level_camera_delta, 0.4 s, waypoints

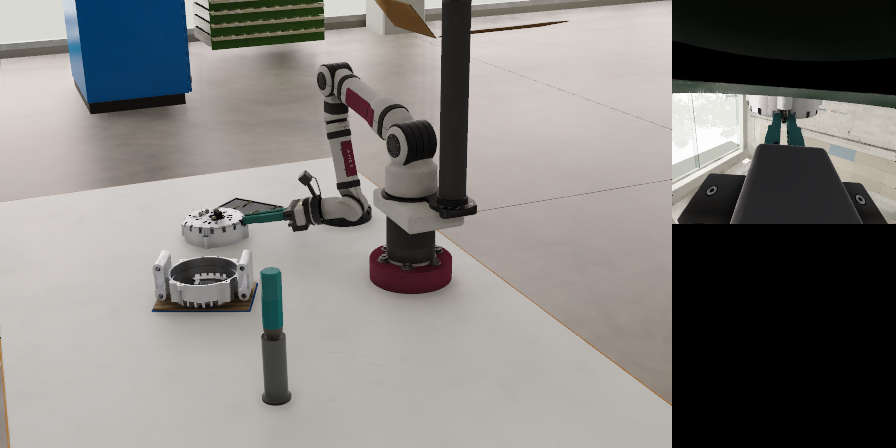R -217 754 1983, -97 17 16, -16 -2 -99, 8. Camera 1561, -1 36 93, 100 2 0

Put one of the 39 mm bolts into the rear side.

R500500500500500500515
